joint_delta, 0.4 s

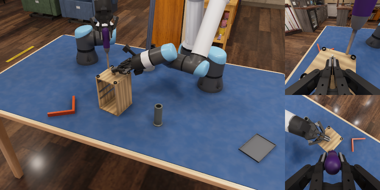R joints 31 -14 105 112 90 -1, 394 -62 377, 30 18 -94, 53 -85 1, 31. L joints 11 8 136 181 33 132, 435 4 226, 16 -89 -43, -98 -17 0, 2. Camera 1363 506 845, -75 -30 -59, -37 93 0

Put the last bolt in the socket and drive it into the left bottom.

R499501506505499500491 L500512504517500499498
